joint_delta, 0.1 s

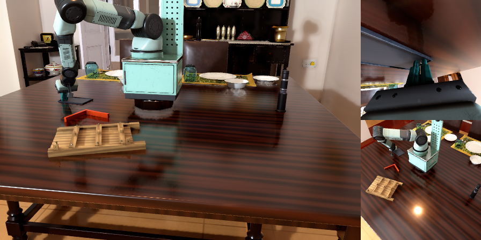R joints 36 73 -37 121 19 -13 69, 20 -469 21, -45 -46 -77, 71 -70 0, 8. Camera 1436 313 429, -94 -12 -33, -13 99 1

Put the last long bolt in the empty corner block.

R500500500500500500500501
